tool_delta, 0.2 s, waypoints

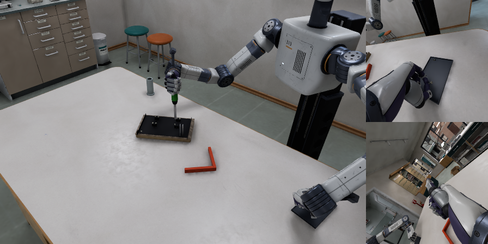R 3 564 1042, 66 -7 -74, -75 -4 -66, 0, tips 54 100 78, 22 34 62, 5 29 63, -11 30 68, -28 41 75. L 449 833 606, 23 97 -3, -7 -2 -100, 0, tips 18 -40 106, 20 -53 107, 6 -45 63, -10 -43 56, -22 -41 51. Base. Camera 856, 0 59 81, 100 0 0

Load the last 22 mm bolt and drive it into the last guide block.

R521512519495506507500t500500500i500501499m500503496r500502496l500500498 L493492489492499512500t500497498i500503498m500500500r500500500l501500500
